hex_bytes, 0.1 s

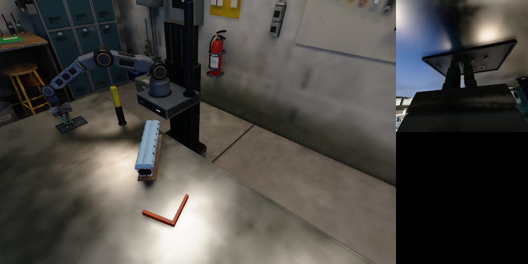R -750 695 963, 24 94 -23, 70 0 72, 11. Base. Camera 1476, 1 62 79, 100 -2 0

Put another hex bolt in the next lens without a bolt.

8017FE806800800800FFF800800800
